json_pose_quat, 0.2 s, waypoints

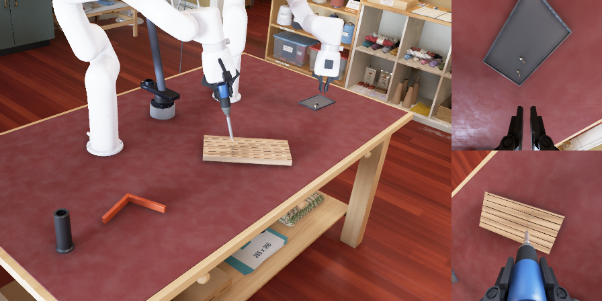R 343 -44 231, 21 15 -97, -50 -83 -23, 35. L 410 541 111, 12 -18 -98, 83 56 -1, 10. Camera 1329 -1255 915, -53 68 -51, 76 65 8
{"right": {"position": [0.343, -0.044, 0.231], "rotation": [0.100, -0.954, 0.271, -0.080], "gripper": 0.035}, "left": {"position": [0.410, 0.541, 0.111], "rotation": [0.095, 0.464, 0.879, -0.053], "gripper": 0.010}}

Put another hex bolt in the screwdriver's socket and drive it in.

{"right": {"position": [0.342, -0.044, 0.232], "gripper": 0.001}, "left": {"position": [0.395, 0.561, 0.092], "rotation": [0.106, 0.310, 0.944, -0.032]}}
